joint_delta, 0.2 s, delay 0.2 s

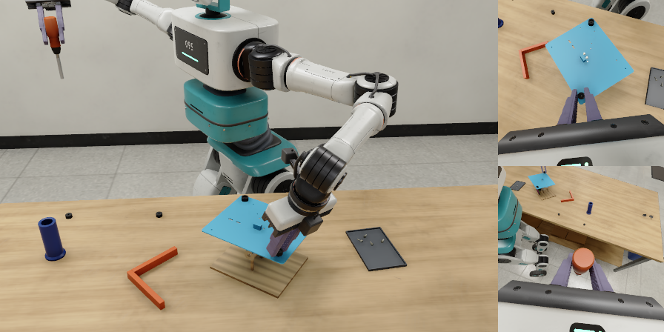R joints 128 77 -101 82 -48 99 122, 433 -377 1134, 17 62 -77, 97 -26 0, 37. L joints 83 105 -88 81 -65 95 -113, 254 580 895, 1 -42 -91, -100 -2 0, 17. Torso joints 320. Base. Camera 700 1163 1503, -47 -73 -50, -84 54 0

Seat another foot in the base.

R501500501500500501501491 L496497490496503488493483 B500500500
